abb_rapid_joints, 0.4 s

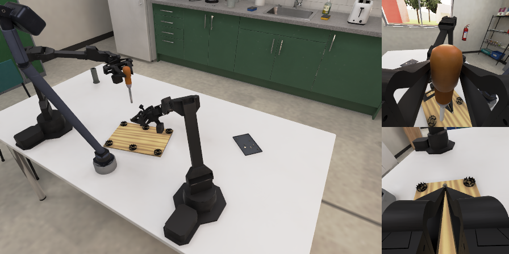R joints 53 23 103 83 48 71, 244 31 865, -31 83 -47, 95 30 -9, 2. L joints 38 1 100 86 68 81, 286 54 1100, -28 -95 -14, -96 29 0, 37. Camera -491 -757 1633, 68 40 -62, 52 -86 0
T_ROB_R: MoveAbsJ [53.4,23.3,103.2,82.8,48.3,70.7], vmax, fine, tool0;
T_ROB_R: g_MoveTo 1.7;
T_ROB_L: MoveAbsJ [38.1,1.4,99.9,86.0,67.5,80.8], vmax, fine, tool0;
T_ROB_L: g_MoveTo 36.5;

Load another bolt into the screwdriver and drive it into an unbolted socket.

T_ROB_R: MoveAbsJ [50.7,20.7,110.3,105.1,48.6,51.3], vmax, fine, tool0;
T_ROB_R: g_MoveTo 0.0;
T_ROB_L: MoveAbsJ [39.9,2.6,99.8,87.5,65.7,79.3], vmax, fine, tool0;
T_ROB_L: g_MoveTo 32.4;
